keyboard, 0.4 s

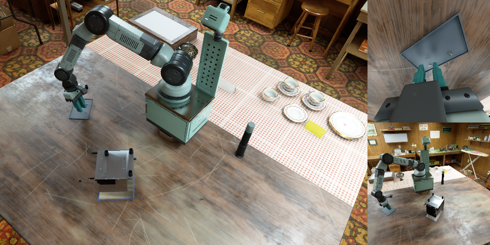R -410 1155 1080, 23 97 -9, 37 0 93, 22. Camera 1198, 8 75 66, 99 -10 0

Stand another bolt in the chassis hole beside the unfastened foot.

> f12 w1 x11
